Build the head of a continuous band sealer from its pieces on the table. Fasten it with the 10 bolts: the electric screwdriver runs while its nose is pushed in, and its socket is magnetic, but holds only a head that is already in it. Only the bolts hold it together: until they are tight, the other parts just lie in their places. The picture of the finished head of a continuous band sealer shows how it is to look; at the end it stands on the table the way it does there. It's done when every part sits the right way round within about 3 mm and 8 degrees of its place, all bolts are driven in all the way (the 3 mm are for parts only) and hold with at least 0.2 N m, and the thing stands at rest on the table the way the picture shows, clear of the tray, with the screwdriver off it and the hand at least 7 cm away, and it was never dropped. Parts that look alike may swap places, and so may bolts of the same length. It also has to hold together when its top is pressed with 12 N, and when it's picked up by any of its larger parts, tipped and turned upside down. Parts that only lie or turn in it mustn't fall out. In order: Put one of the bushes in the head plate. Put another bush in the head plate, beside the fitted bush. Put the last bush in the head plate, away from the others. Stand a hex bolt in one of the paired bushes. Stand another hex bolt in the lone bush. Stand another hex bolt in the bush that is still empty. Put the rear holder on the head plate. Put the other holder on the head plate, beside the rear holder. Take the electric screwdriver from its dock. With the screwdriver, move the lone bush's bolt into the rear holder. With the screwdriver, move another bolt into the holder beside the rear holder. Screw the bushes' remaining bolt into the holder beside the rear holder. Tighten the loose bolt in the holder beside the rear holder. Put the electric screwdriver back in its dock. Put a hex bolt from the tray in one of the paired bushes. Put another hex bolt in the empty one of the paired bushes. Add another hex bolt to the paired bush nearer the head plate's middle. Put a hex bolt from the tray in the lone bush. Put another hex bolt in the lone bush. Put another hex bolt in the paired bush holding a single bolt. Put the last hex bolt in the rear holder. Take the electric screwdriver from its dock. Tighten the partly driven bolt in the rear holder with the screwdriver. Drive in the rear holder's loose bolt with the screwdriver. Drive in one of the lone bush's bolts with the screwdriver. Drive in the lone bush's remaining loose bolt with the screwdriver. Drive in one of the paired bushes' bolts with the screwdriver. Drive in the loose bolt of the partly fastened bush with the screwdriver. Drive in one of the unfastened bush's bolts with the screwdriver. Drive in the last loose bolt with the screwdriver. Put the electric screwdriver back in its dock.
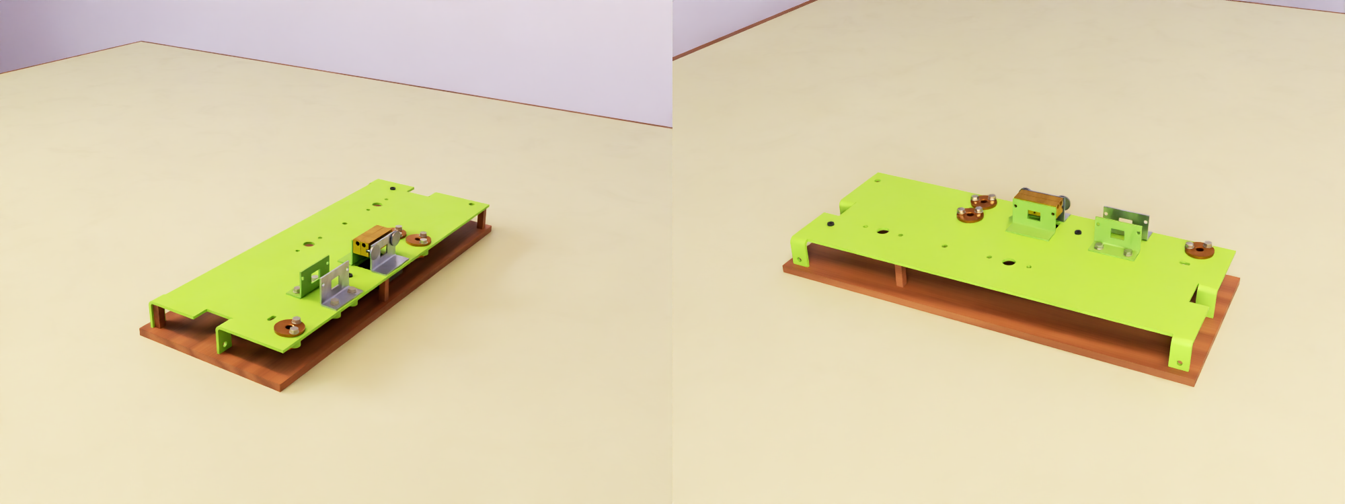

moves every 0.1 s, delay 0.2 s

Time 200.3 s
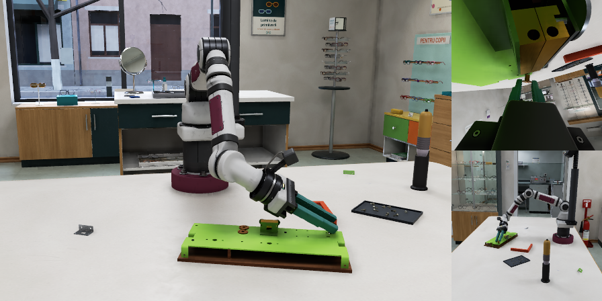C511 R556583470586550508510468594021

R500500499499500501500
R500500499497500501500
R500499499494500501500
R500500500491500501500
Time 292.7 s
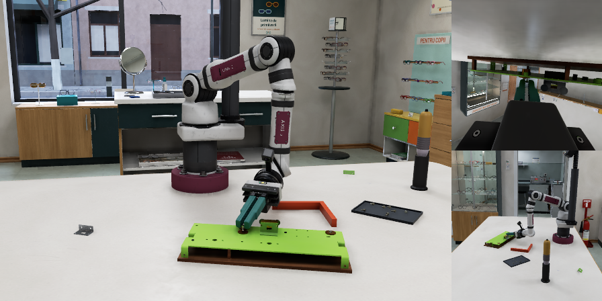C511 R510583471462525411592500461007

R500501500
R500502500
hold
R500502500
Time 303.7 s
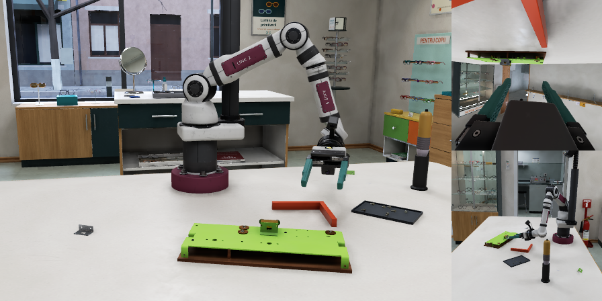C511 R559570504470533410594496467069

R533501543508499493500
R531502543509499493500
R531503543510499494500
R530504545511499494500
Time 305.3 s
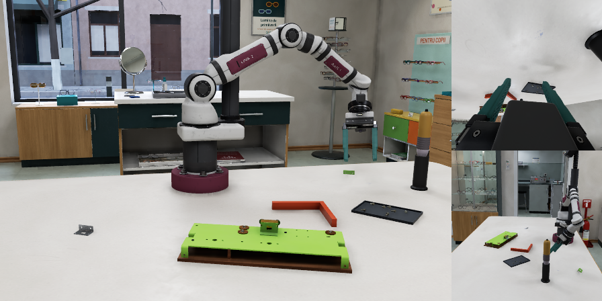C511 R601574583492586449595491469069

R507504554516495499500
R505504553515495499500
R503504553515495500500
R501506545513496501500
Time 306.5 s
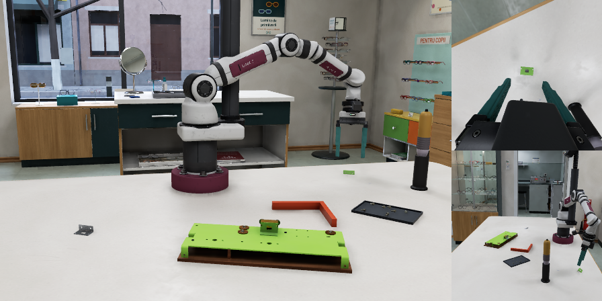C511 R604581621496598482598500479069

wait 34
R500500500500500500478
R500503500
R499507500
R499509499
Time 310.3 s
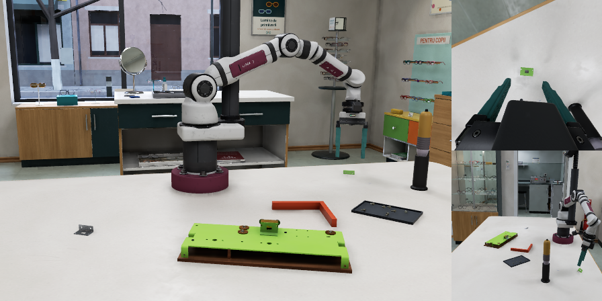C511 R604581621496598482598500479067

R499508499
R500511499500499500500
R500515499
R500516499
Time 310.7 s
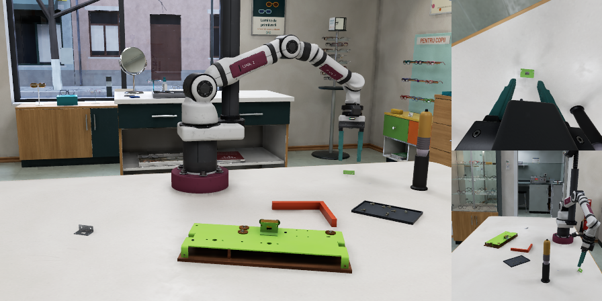C511 R604585621496598482598500479047

R501513499
R501509500
R500507500
R499505500
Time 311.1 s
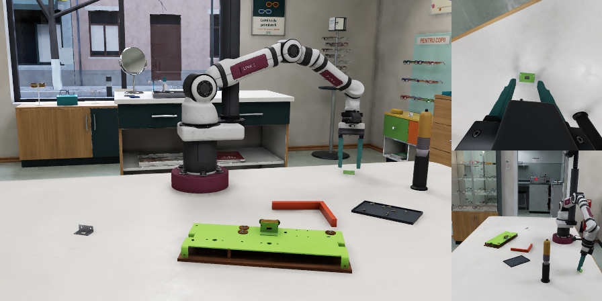C511 R604591621496598482598501480047

R499503500
R500502500
R500502500
hold
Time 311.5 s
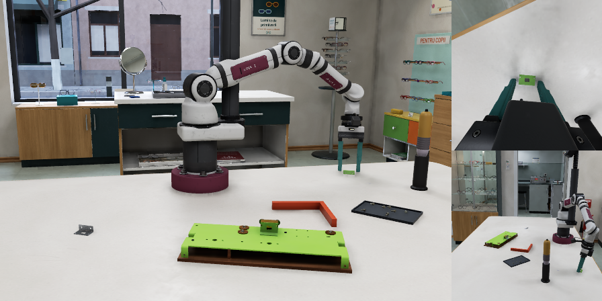C511 R604593621496598482598500480047

hold
R500500501501500500460
R500500501501500500460
R500500500500500500460
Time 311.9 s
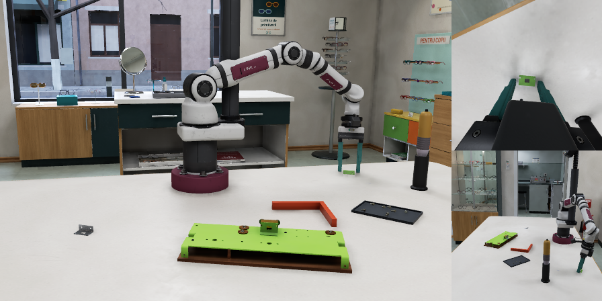C511 R604593621496598482598500480047

R500500499500500500460
hold
hold
hold
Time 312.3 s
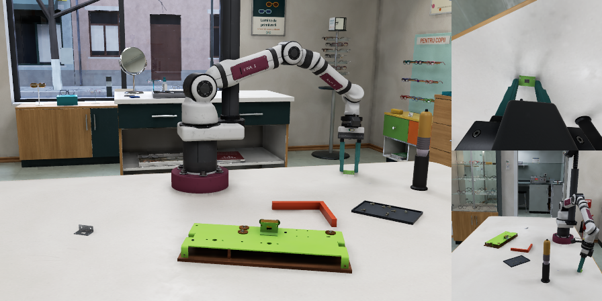C511 R604593621496598483598501480035

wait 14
R500499500
R500497500
R500496500
R500496500
R500494499
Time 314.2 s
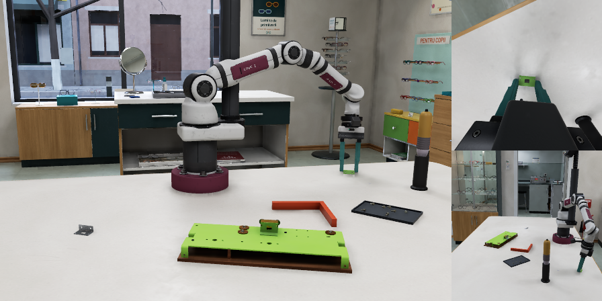C511 R604592621496598483598500480035

R499492498499499500500
R498488496
R496485493499497500500
R492486484499494500500
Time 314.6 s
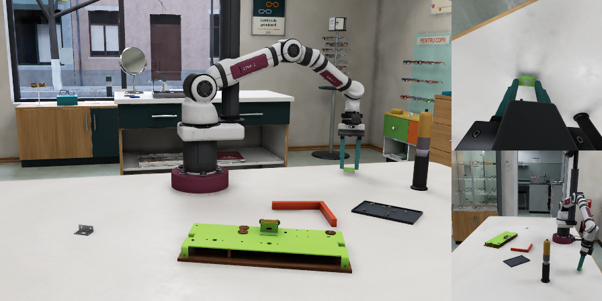C511 R603590620496598482598500481035

R488489476499491501500
R485492471499490501500
R482494468499489501500
R480495465499488501500
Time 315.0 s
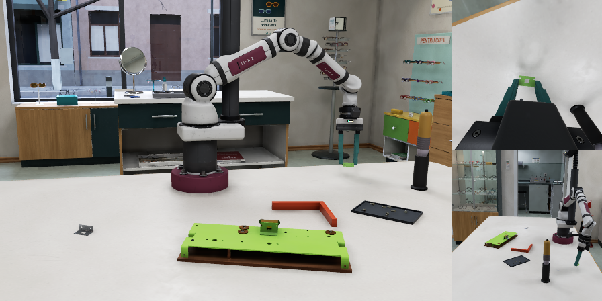C511 R600584613498598481600500490035

R478497463499487501500
R476501462500487501500
R476505463500488500500
R480508470500491500500
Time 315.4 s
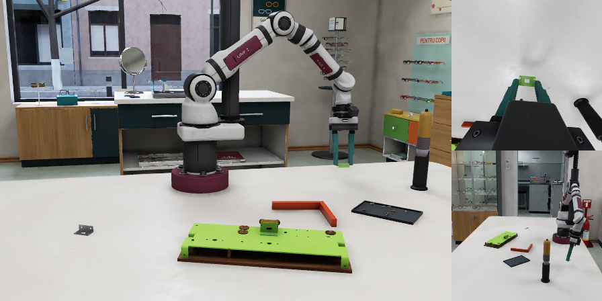C511 R592583600501598481600500506035

R484511478500493501500
R490513485500496501500
R494514490500498501500
R497512494
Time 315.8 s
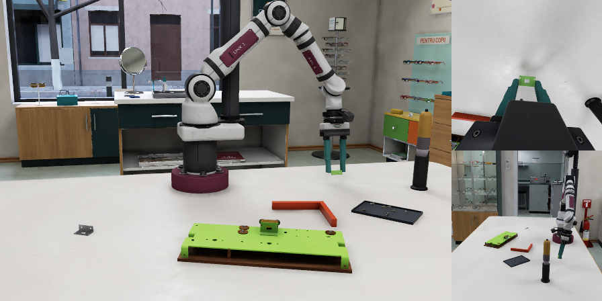C511 R583586587504598482598500521035

R499510497500499500500
R499507498
R499505499
R499503499
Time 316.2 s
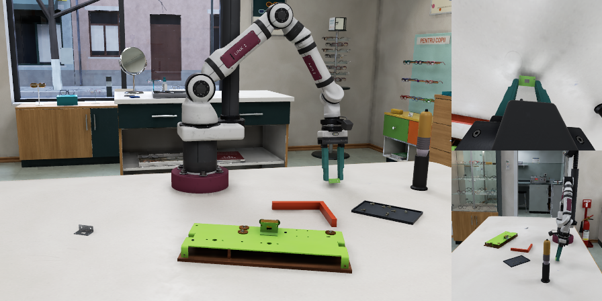C511 R582591585503598482597501522035

R499502499
R499502499
hold
hold
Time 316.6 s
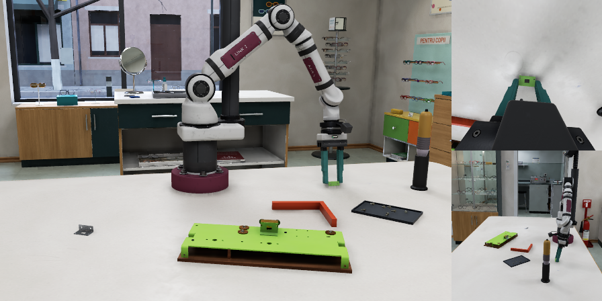C511 R582593584503598483598501522035

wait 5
R500500500500500500514
R500500500500500500512
hold
hold
hold
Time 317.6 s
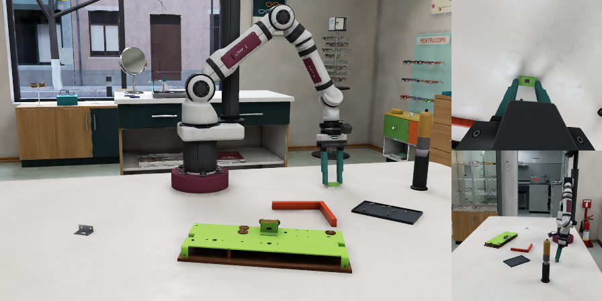C511 R582593584503598483597501522037

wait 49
R500500500500500500508
R500498500
R500497500
R500497500
R500497500
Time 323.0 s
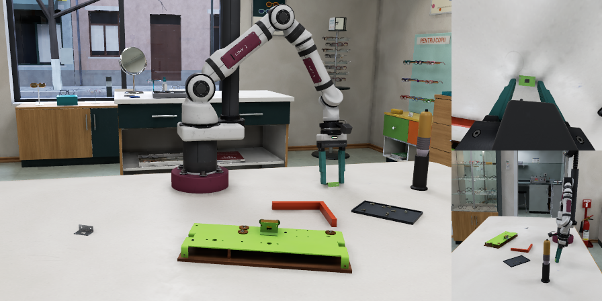C511 R582592584503598483597501522055

R499494500
R499491501498499501500
R498488503496499502500
R497488504490499504500
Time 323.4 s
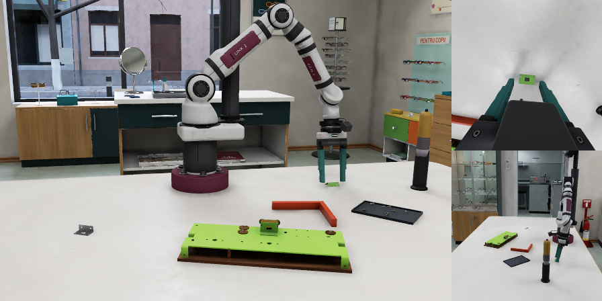C511 R581590584503598482597501522055

R495491505481499506500
R495494505472499505500
R497495505468498501500
R500494505467498497500
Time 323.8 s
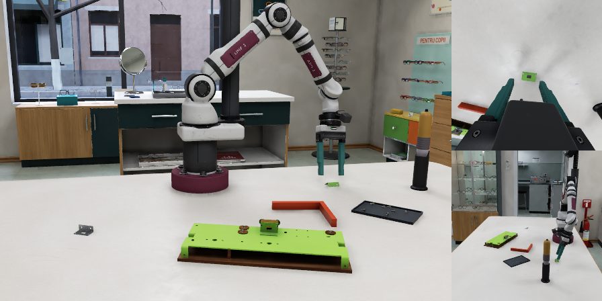C511 R580586586499595468597509523055

R501494505467498492500
R501494506468497489500
R501494506471496486500
R500496506476496486500
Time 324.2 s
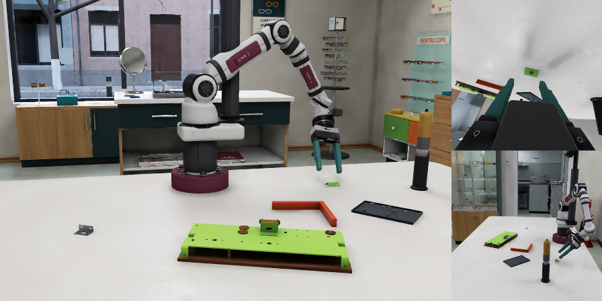C511 R580584588502571429597516519055

R500500505482496488500
R500504503488497491500
R500507501494498495500
R500508500497499498500
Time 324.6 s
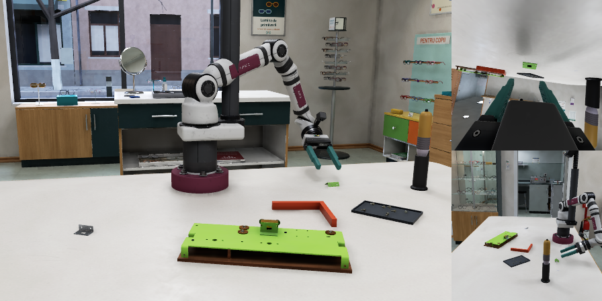C511 R580582591518538409598503521055

R500507500499499499500
R500505501
hold
R500501500500500500500
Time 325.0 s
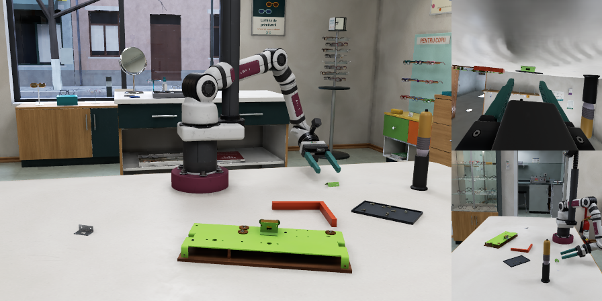C511 R580585591521534408597500522055

hold
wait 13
R500501499500500500492
R501503497
R501506495
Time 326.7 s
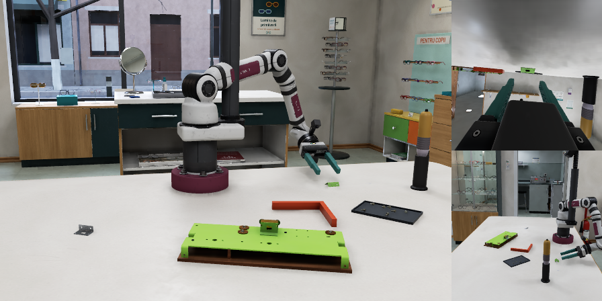C511 R580586591521534408597500523055

R502507494
R502507493
R501508493
R501508494
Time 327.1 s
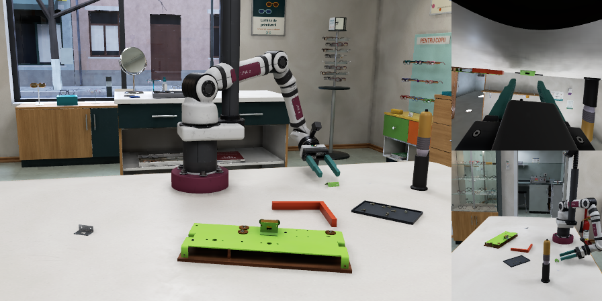C511 R581588589521533408597500522047

R501506496500501499500
R501504497
R500504498500500500500
R500504498
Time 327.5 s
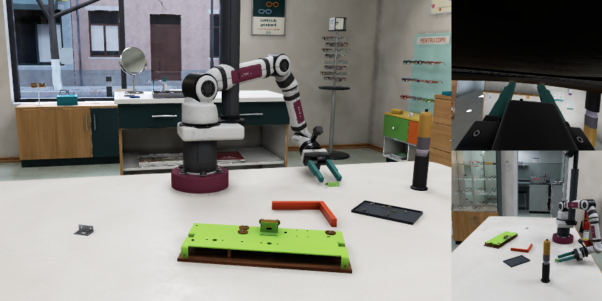C511 R581591587520533408598500521047

R501503499
R501502499
hold
R500500499
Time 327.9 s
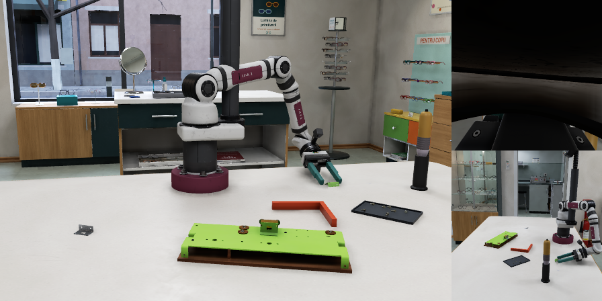C511 R581592586521533408598500522047

R500500499500500500460
R500500499500500500460
R500500500500500500460
R501500500500500500465
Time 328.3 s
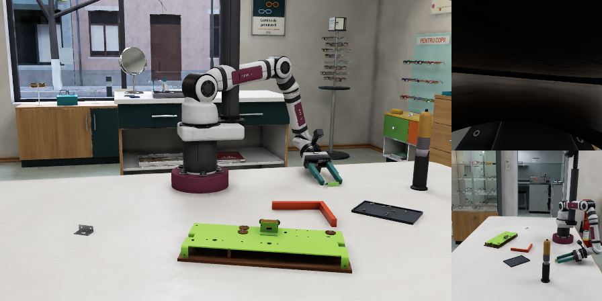C511 R581592585521533408598500522035

R500500500
hold
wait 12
R500498501
R500497501
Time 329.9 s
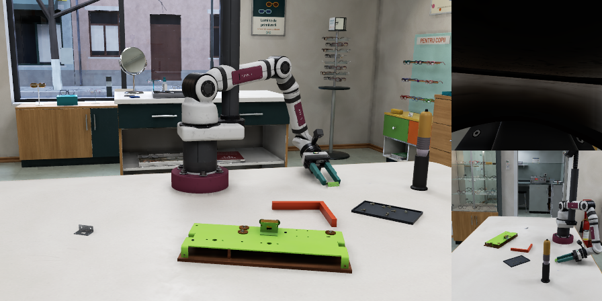C511 R581592585521533408598500522035

R500497500
R500497499
R501495499500500499500
R501492500500501497500
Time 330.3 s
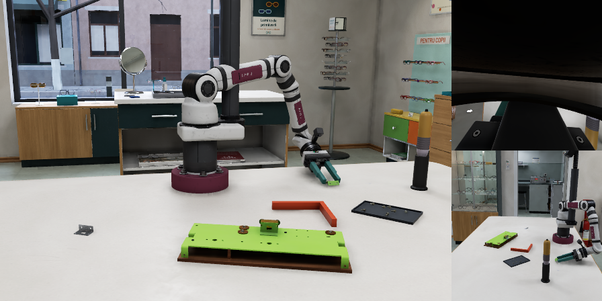C511 R581591586521533408598500522035

R501489500501503495500
R501489500503506489500
R500492499506510481500
R500495499508513475500
